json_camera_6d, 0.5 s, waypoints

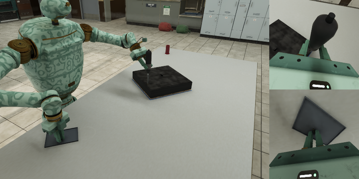R -345 227 865, 0 86 50, 47 -44 76, 11. L 82 -141 1127, 56 82 -12, -67 37 -64, 35. Base. Camera 1407, 0 -87 -50
{"right": {"position": [-0.345, 0.227, 0.865], "rotation": [-0.882, -0.237, 0.408, 0.472, -0.443, 0.763], "gripper": 0.011}, "left": {"position": [0.082, -0.141, 1.127], "rotation": [0.478, -0.440, -0.760, -0.673, 0.372, -0.639], "gripper": 0.035}, "base": [0.000, 0.000, 0.000]}

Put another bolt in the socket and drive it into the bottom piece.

{"right": {"position": [-0.345, 0.230, 0.867], "rotation": [-0.882, -0.234, 0.409, 0.471, -0.442, 0.763], "gripper": 0.009}, "left": {"position": [0.090, -0.133, 1.130], "rotation": [0.476, -0.444, -0.759, -0.673, 0.372, -0.640], "gripper": 0.026}, "base": [0.000, 0.000, -0.001]}
